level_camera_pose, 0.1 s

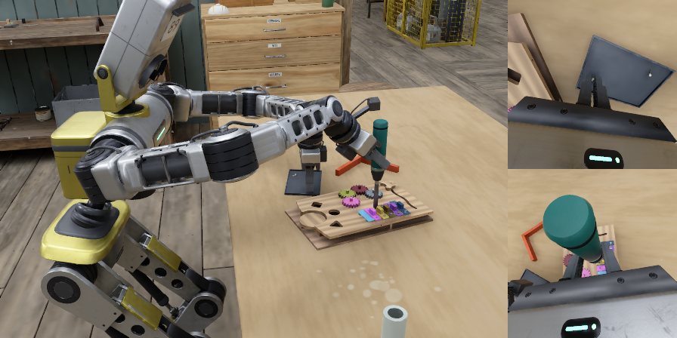R 270 528 1116, 65 70 30, 42 0 -91, 33. L 125 673 1273, 0 100 -1, 2 1 100, 6. Base. Camera 691, -2 43 90, 100 4 0
R567632529565570530542500409033 L531668568500600499502501600006 B500500500

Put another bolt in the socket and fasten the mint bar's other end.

R567633529564570530542500409001 L531669568500600499502501600000
